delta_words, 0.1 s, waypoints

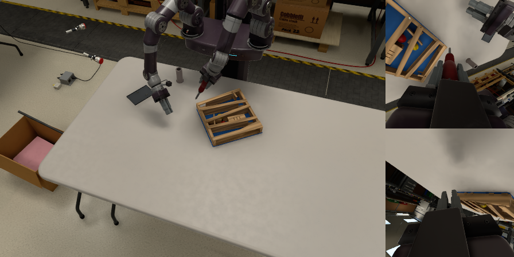R -179 1270 1125, 41 66 -63, 39 50 78, 12. L 16 1110 1167, -30 92 26, -71 -40 58, 34. Base. Camera 1372, -3 78 62, 100 4 0

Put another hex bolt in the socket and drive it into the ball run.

R right 1 tipaway 0 L right 1 down 6 near 54 tipnear 12 cw 4 tipright 12 close 9 B500501500
